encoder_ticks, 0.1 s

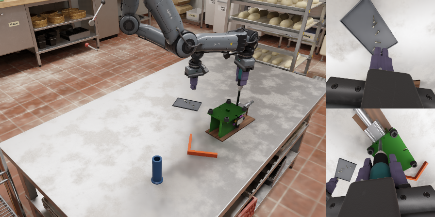R joints 22 -10 -25 64 -10 -87 25, 509 2 1011, 1 1 -100, 19 -98 -1, 34. L joints -13 -2 -6 85 10 -72 104, 325 212 873, 0 1 -100, 95 31 0, 2. Torso joints 717. Base. Camera 51 -1183 1616, 6 84 -53, 100 -7 1
2300,1929,1769,2771,1936,1058,2333,34,1896,2031,1984,3018,2161,1231,3226,2,717,0,0,2048

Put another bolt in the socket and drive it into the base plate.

2309,1938,1771,2756,1843,1062,2422,25,1895,2031,1983,3018,2162,1231,3227,0,716,0,0,2048
